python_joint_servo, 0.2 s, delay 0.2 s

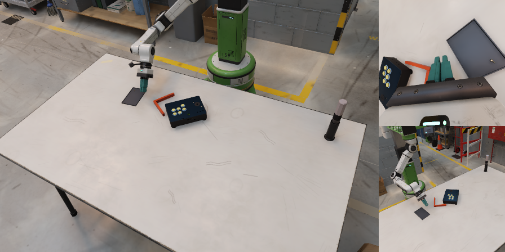R joints 90 48 -93 98 -130 52 26, 836 -161 828, 65 13 -75, -19 -92 -33, 6. Torso joints 452. Base. Camera 1814 793 1897, -57 -39 -73, -48 87 -9
arm.servo_j([1.563, 0.832, -1.623, 1.704, -2.262, 0.901, 0.446])
arm.gripper.move(0.006)
torso.move(0.452)
base.move(0.000, 0.000, 0.000)

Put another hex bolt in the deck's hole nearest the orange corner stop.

arm.servo_j([1.485, 0.737, -1.478, 1.834, -2.325, 1.246, 0.996])
arm.gripper.move(0.004)
